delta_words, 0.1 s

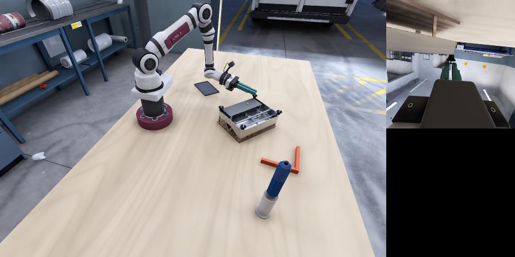R 293 487 816, 85 20 -48, 49 3 87, 6. Camera 591, 0 66 75, 100 0 0

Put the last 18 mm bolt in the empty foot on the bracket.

R down 2 close 2
